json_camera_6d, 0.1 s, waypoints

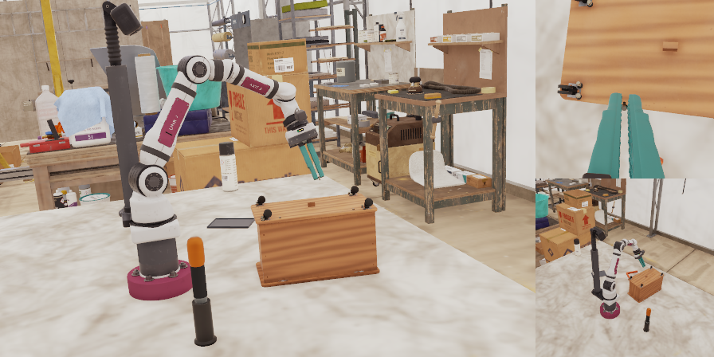R 136 -12 1638, 37 91 -17, -93 36 -6, 6. Camera 608, -8 -97 -22
{"arm": {"position": [0.136, -0.012, 1.638], "rotation": [-0.008, -0.175, -0.984, -0.930, 0.364, -0.058], "gripper": 0.006}}

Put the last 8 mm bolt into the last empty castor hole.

{"arm": {"position": [0.165, -0.011, 1.595], "rotation": [-0.172, -0.002, -0.985, -0.942, 0.293, 0.164], "gripper": 0.000}}
